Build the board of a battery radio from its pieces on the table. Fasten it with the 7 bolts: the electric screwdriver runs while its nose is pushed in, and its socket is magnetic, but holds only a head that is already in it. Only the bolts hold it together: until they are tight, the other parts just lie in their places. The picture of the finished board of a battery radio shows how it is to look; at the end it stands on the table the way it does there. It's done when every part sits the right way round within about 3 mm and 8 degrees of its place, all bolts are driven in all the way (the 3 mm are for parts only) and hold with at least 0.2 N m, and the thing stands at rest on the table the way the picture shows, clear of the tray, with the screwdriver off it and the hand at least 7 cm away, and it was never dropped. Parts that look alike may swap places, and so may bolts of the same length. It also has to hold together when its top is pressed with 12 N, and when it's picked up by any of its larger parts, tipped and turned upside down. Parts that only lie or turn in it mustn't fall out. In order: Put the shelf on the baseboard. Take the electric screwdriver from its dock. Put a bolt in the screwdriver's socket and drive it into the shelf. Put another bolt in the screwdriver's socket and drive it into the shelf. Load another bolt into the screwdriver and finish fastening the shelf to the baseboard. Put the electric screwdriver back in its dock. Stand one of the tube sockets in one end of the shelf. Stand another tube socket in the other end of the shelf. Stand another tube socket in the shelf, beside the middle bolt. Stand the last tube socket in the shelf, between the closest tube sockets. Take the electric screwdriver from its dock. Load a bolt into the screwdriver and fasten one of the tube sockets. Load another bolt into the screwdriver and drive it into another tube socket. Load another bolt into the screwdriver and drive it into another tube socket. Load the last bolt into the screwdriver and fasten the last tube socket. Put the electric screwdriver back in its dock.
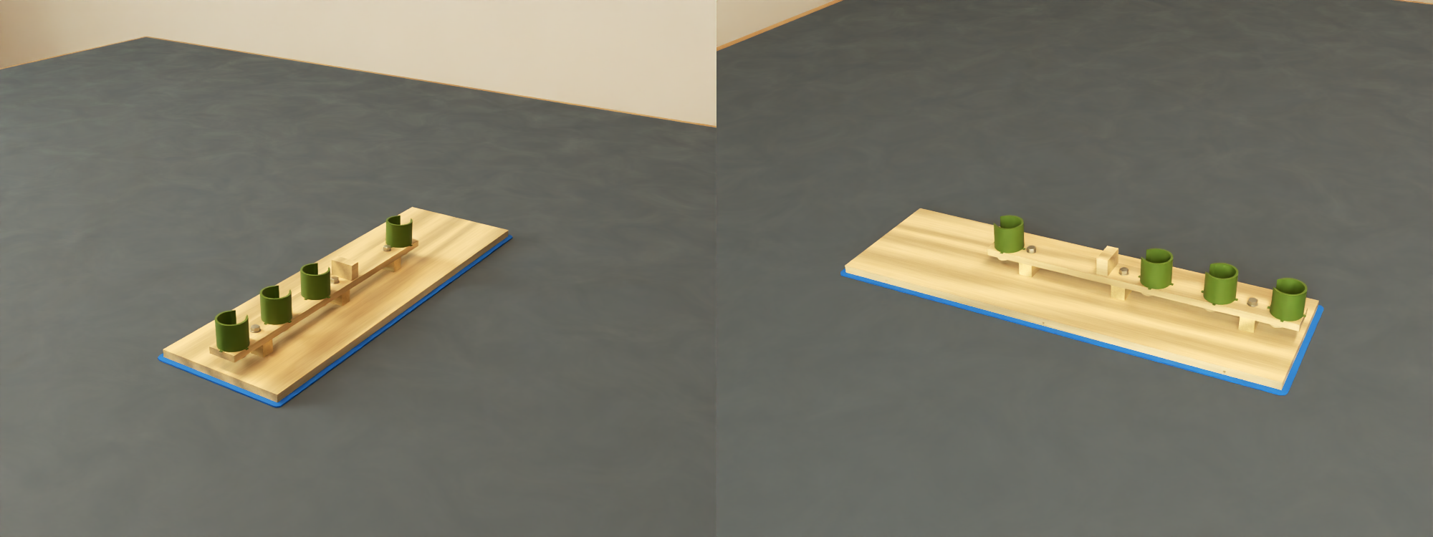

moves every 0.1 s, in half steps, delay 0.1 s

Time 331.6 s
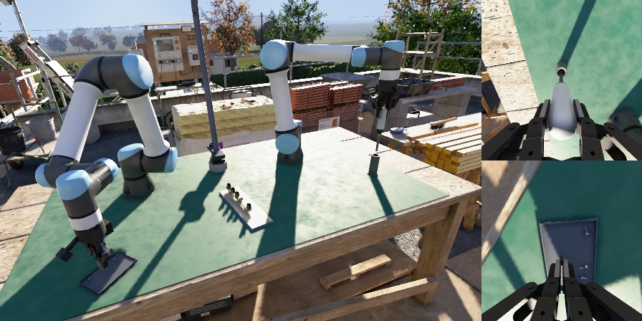C525 R387654403500600501415500552002 L656592550501600501402501482032

hold
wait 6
R501500503500502500500 L498498499
R503500503501506498500 L491498495498498499500
R507498505503512497500 L480500490
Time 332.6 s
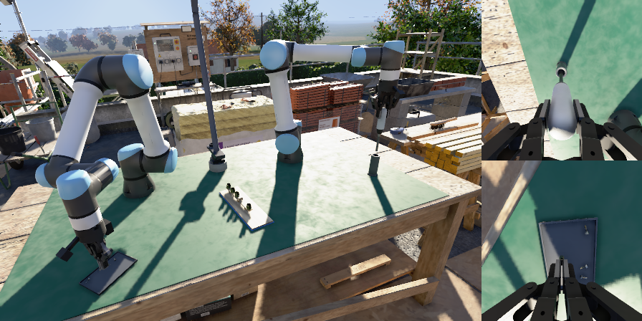C525 R387654403500600501415500553002 L656592550501600500402501481032

R511498511505522493500 L466500483496496499500
R520498516505534491500 L452500475494492500500
R526496521509544488500 L434500467494490500500
R529494524513552488500 L420502462491490501500
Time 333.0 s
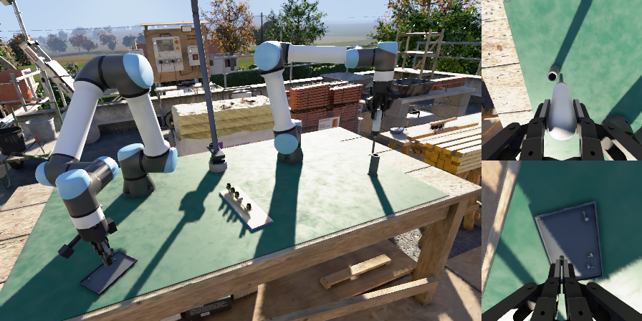C525 R391653406507600504431502572002 L645593544502600496403501476032

R531496526515556489500 L415502460491488501500
R533496527517558489500 L413502459490488503500
R533496527518558487500 L414500457490488503500
R531496526519558488500 L414500457490488505500
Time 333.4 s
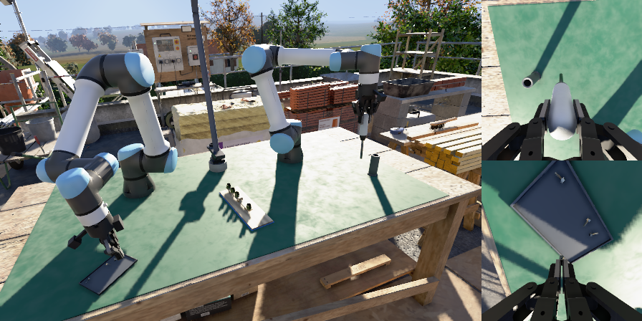C525 R397652412516598510463497593002 L628594536502600491405499469032

R531496526522558491500 L414500457490488505500
R531496526524558492500 L412502456489488507500
R531496526524558492500 L412502454491488507500
R531496526526556493500 L412504456491490507500
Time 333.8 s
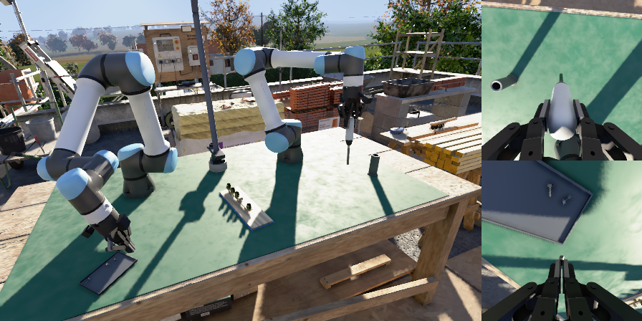C525 R404652417528595516505482598002 L609594527500599484409493460032

R533494527528556493500 L410504456490490509500
R533494527529556496500 L414502457492490510500
R533496527531556497500 L412500456491490512500
R533496527534556496500 L412498456491490512500
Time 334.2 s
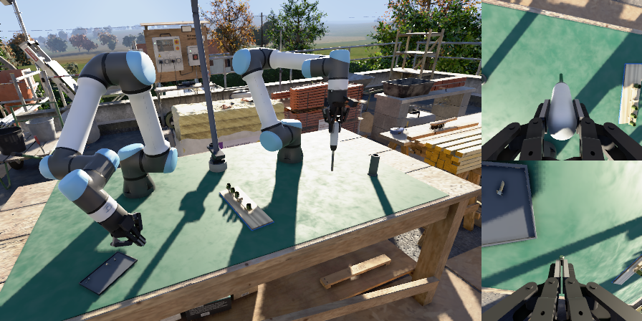C525 R411650423539590521544462581002 L590596517495597478413485453032

R531496525536554496500 L412498456493490512500
R531494526537554499500 L412500456495490513500
R533496527539554500500 L412502456495490513500
R533494525539552500500 L412502456494490515500
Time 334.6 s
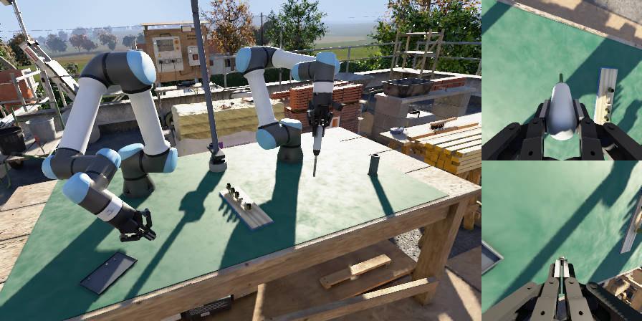C525 R418649429549583525571445544002 L571596507489596473418476447032

R533496527540552500500 L412502454494490515500
R531496526540550500500 L414502455496490516500
R531496526542550501500 L412502456498492516500
R531494526544548502500 L413500459498492516500
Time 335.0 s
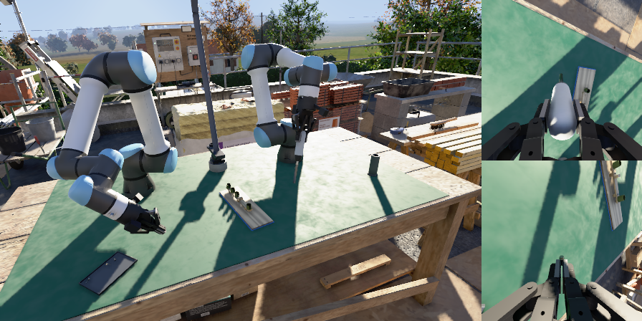C525 R425649435559576528580439497002 L552597498482594470426467442032

R533494525546548502500 L412500456498492516500
R533496525549548501500 L411502454499492519500
R531496526549546501500 L411504454501492520500
R531494526550544504500 L411502454502492518500
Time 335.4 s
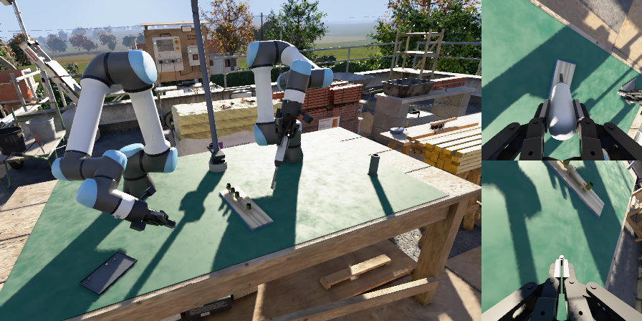C525 R432647440568567530571451449002 L532597488472591469434458437032

R533494525550544504500 L412502456502492518500
R533494525550542504500 L412502456504494518500
R533494525548538503500 L412502456506494519500
R536490524542532503500 L412500456506494519500
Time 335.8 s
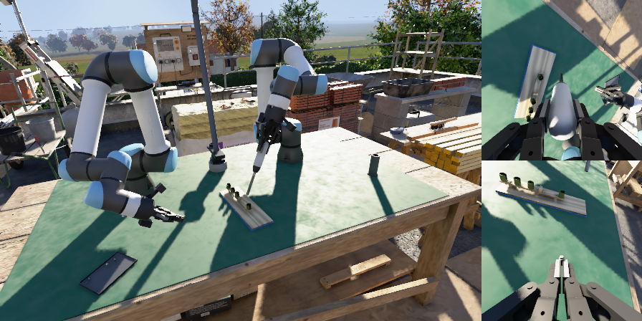C525 R440646447576557531547484413002 L510598478462588471444453432032

R538488523532522501500 L412500456506494517500
R537488520522516500500 L411502458508494518500
R527490514513510500500 L415504458508496518500
R514494507 L421508460507496515500
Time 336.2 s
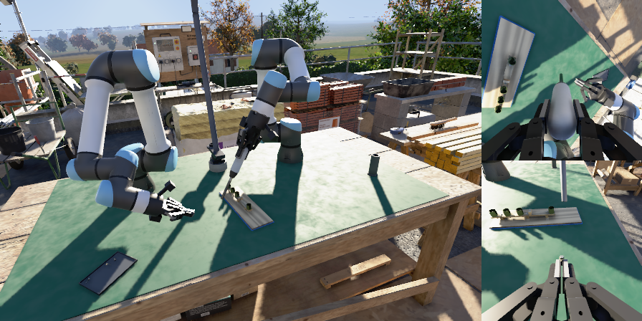C525 R447644451580552530536500407002 L493599470453585474452451427032

R507498503 L430518465506496513500
L442522472505498510500
L465518480504498508500
L482510487
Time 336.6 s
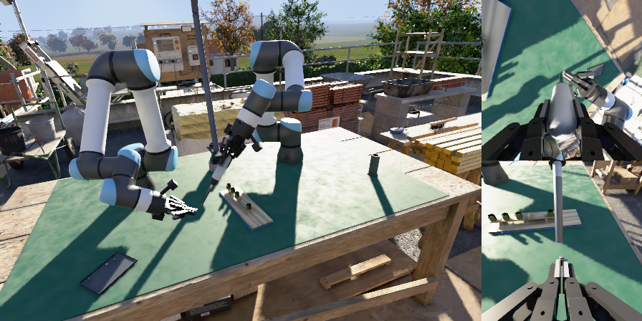C525 R449643451580552530535501406002 L479603464448582478457452423032

L492504493
hold
R500498500
hold
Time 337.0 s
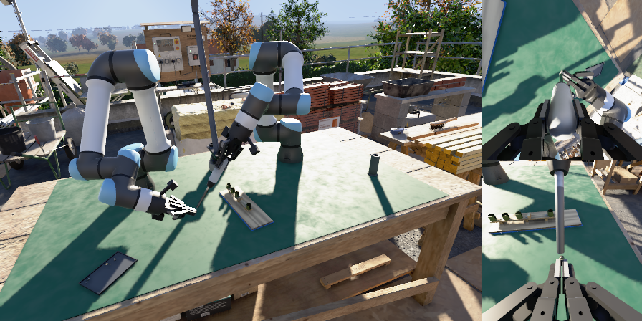C525 R448643451580552530535501406002 L477604463447582477458452423032

hold
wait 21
R502496501499500502500
R504494501497498503500
R506494502497498503500
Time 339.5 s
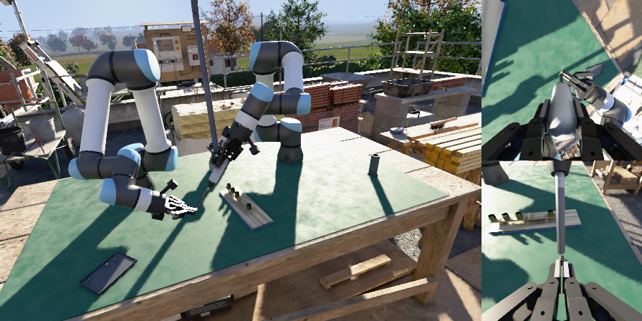C525 R449643451579553530535500406002 L477604463447582477458451423032

R505494504498500506500
R505494504493500519500
R504494501487500529500 L500500500
R502492501487500529500
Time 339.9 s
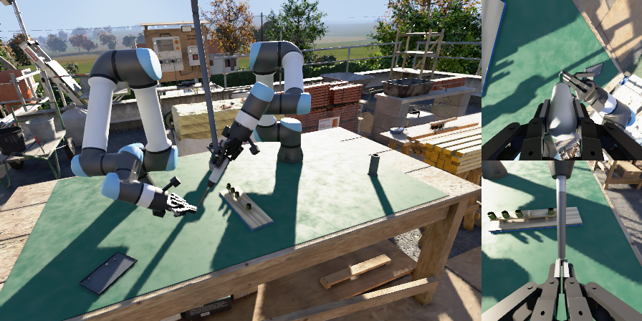C525 R450642452575559529536500407002 L477604463447582478458452423032

R500494500492500521500 L498500499497502501500
R500494500496500509500 L498500499490514498500
L498502499479530494500
L498502499467548490500
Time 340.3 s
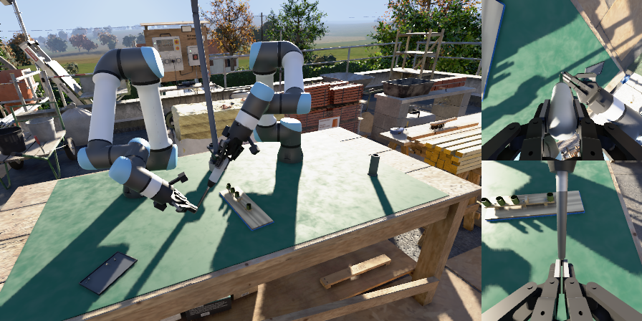C525 R449641452564573525536500407002 L477604463447582478454450426032

R502498501500500500500 L498502499459560485500
L496502499455566483500
L498502499454568485500
L498502499456566486500
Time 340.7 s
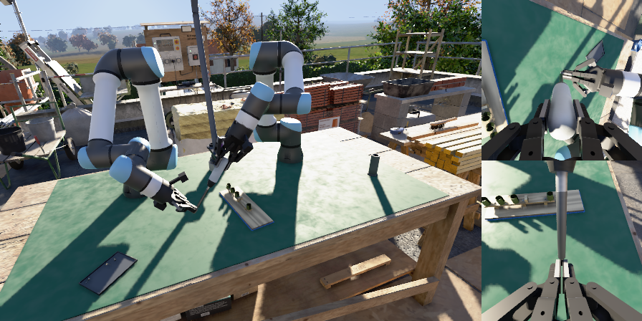C525 R449641452564573524536500407002 L477603463446581478426442467032

L498500499458562486500
L498500499466550487500
L498500499476536491500
L498500499487520495500
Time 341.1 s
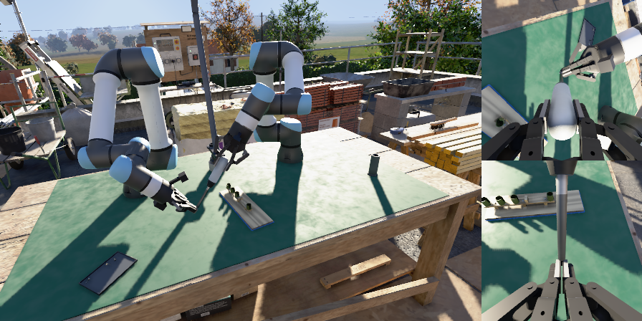C525 R449641452564573524536500407002 L477604463445581478416449520032

hold
hold
L499502502499500502500
hold
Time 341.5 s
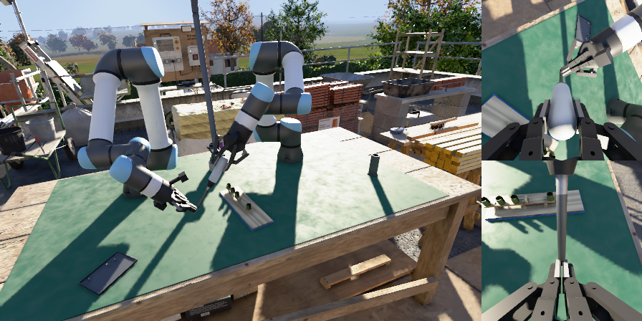C525 R449641452564573524536500407001 L477604463446581479417453530032

hold
L498500499
hold
hold
hold
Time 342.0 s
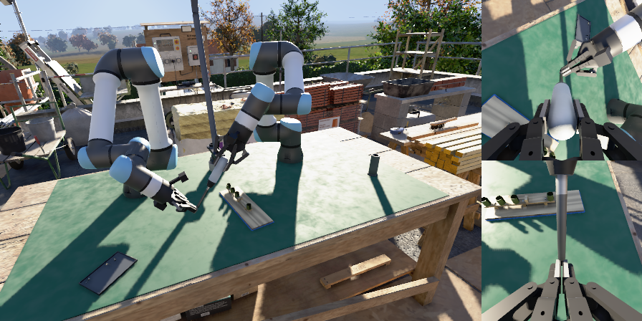C525 R449641452564573525536500407001 L477604463446581479417453530032

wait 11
R503500499500500500514
R503500499500500500504
hold
hold
hold
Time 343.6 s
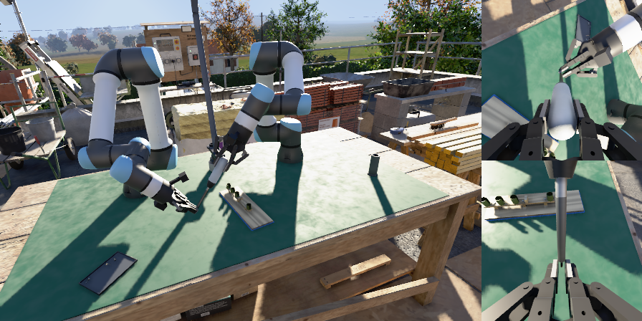C525 R450641452564573525536500407010 L477604463445581478417452530032

R496500499
R491498496
R481496493498500499500 L504496501
R474496490498498499503 L506490502
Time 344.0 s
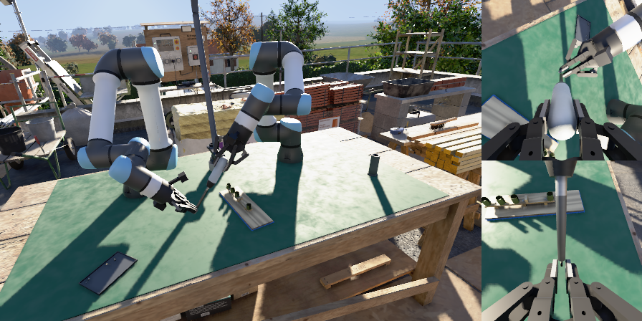C525 R448640451564573524536499407010 L477604463445581479418452530032

R471498487494492500503 L511482504
R470500484485486501497 L516474508
R467504481476476502500 L516474521505496498500
R463508480469466503500 L510484536511492493500
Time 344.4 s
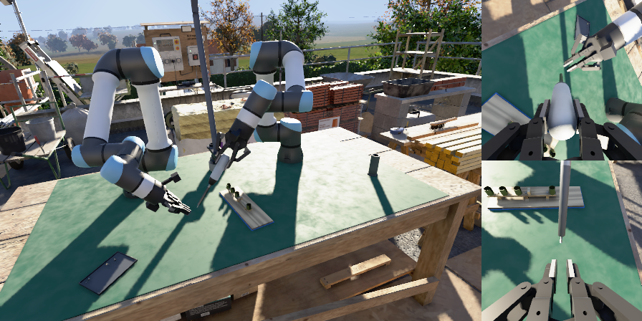C525 R443640449563574523541494409013 L479601464445581479418452530032

R456510475463458503505 L503492555517486489500
R453510472460454504500 L499500570523482485500
R452510469459450506500 L497502587526478482500
R450510468461448507500 L496504597527474478500
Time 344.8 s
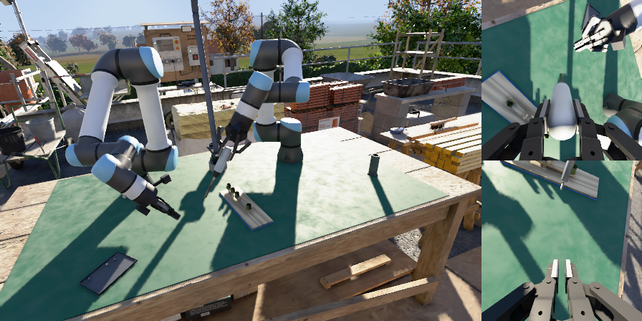C525 R434642444555581520566473430008 L480599475453587484412456516032

R450510468461446507500 L494502602524472475500
R451510471463446507500 L496504603523472472500
R449510470465446508500 L496504603519472473500
R449510470468444511500 L494504600515472471500
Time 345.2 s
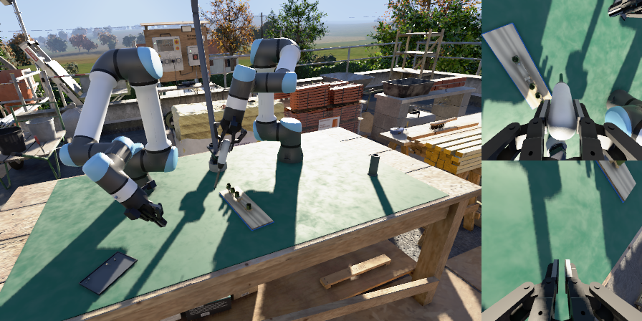C525 R423644437545588516587461471008 L479600496472596492405471490032

R450510468470444512500 L495508594511476472500
R452510469471444510500 L497516582509480476500
R449512470474442512500 L497526565505484481500
R449512470475442514500 L498532546503488486500
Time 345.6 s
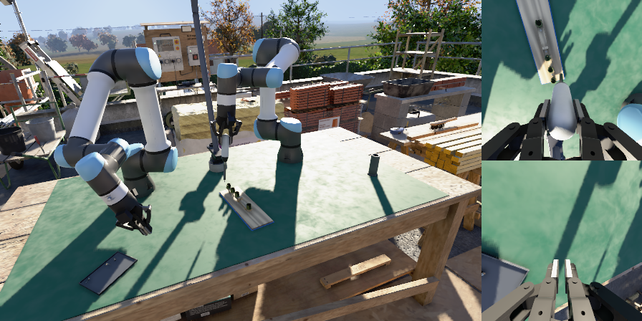C525 R410647429531594511591467525008 L478603518494600497405493469032

R451510471477442515500 L499530525503492493500
R451508471479442516500 L498520510
R449510470482440515500 L499510502
R449510470484440515500
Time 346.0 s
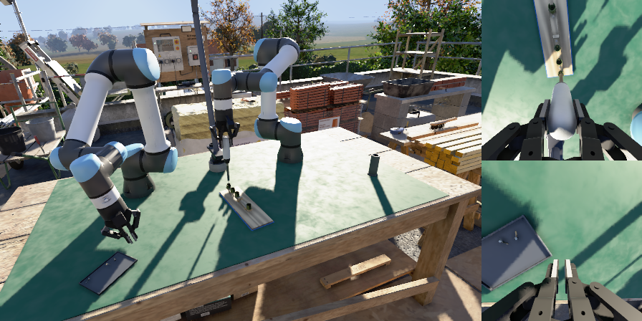C525 R401649424519598507577481561008 L478609523499600498406498465032

R449512470487444517500
R455516472489448517500
R462524477493454514500
R470528482494464511500
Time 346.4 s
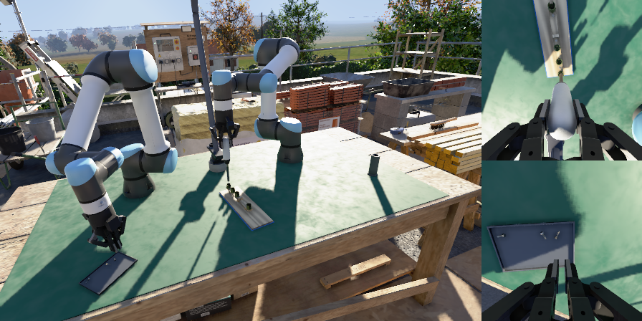C525 R389652417505600502541496591008 L478609523499600498406498465032

R481526489496476509500
R490520492498486506500
hold
R498504499
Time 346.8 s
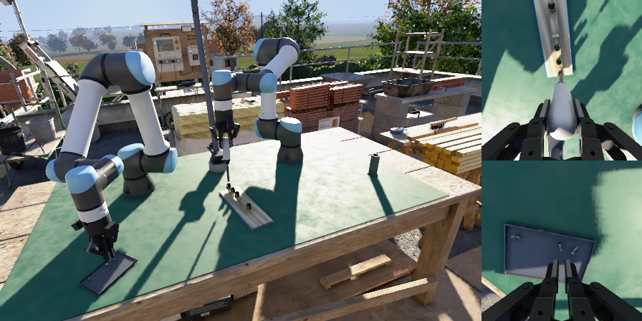C525 R385657415500600501526499597008 L478609523499600498406498465032

hold
hold
L500498500498500499500
hold
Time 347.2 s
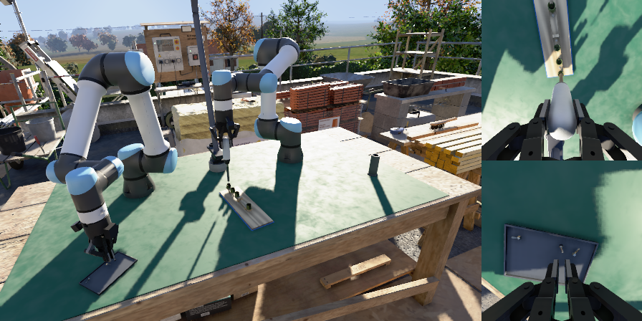C525 R385657414500600501526499597008 L478609523499600498406498465032

hold
hold
hold
hold
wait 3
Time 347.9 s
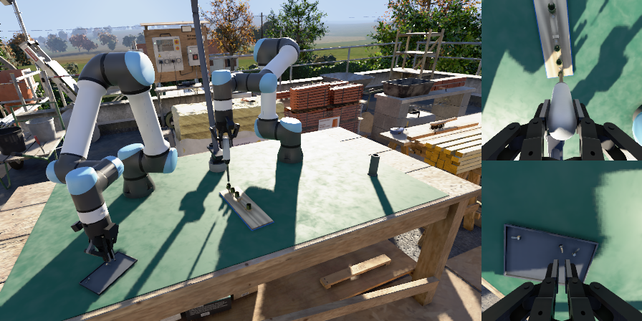C525 R385657414500600501526499597008 L478609523499600497406498465032

hold
hold
hold
hold
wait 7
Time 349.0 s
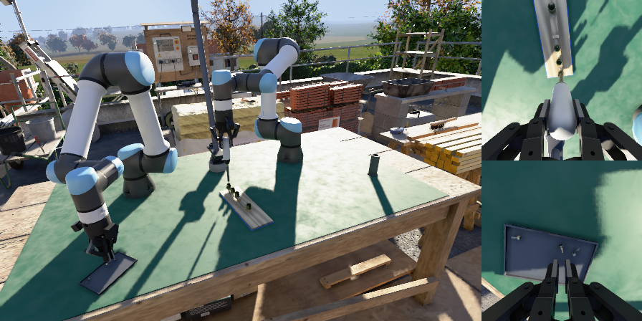C525 R385657414500600501526499597008 L478609523499600497406498465032

hold
hold
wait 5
R500502500 L500502500
R498506499 L499506502
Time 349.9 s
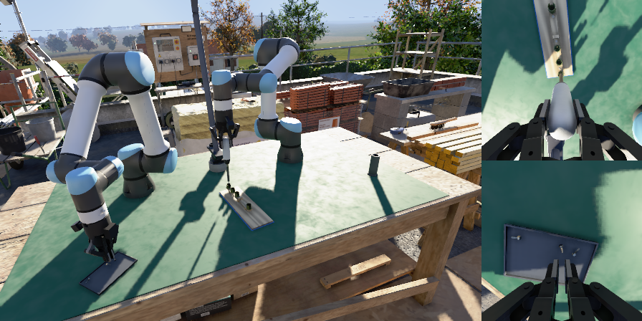C525 R385657414500600501526499597008 L478609523499600497406498465032

R496512500500502500500 L501512503
R494516500 L501516503
R496520500500502500500 L501516503
R496520500 L501510503
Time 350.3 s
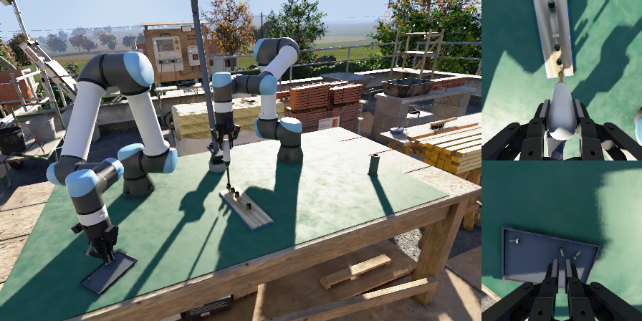C525 R384660414500600501527499596008 L478612523499600497406498465032

R497518501 L500508500
R500512500 L498508499
R500508500 L500510500
R500504500 L500510500
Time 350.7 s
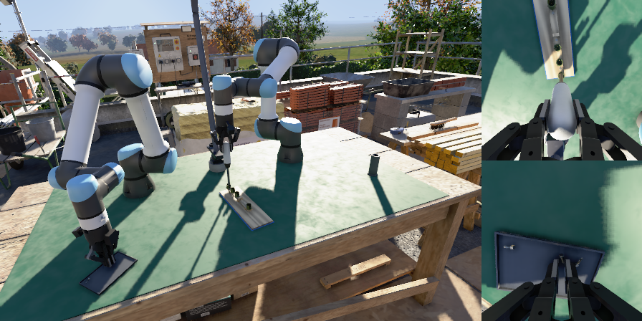C525 R384663415500600501527499596008 L478614523499600497406498465032

R500504500 L500508500
R500504500
hold
hold
